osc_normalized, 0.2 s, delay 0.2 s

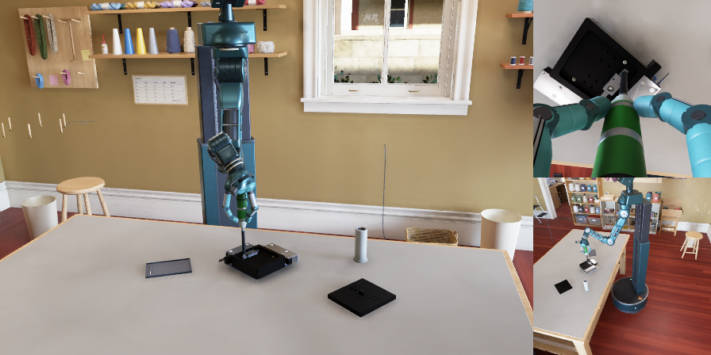R 503 -70 942, 1 3 -100, -80 -60 -2, 25, tips 0 -20 151, 18 10 151, -18 10 151. Base. Camera 1959 -369 1548, -92 24 -30, 26 96 -3

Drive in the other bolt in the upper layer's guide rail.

[-0.001, 0.000, -0.016, 0.000, 0.000, 0.000, 0.87, 0.000, 0.000, 0.000, 0.000, 0.000, -0.006, 0.000, 0.000, 0.000, 0.000, 0.000, 0.000]
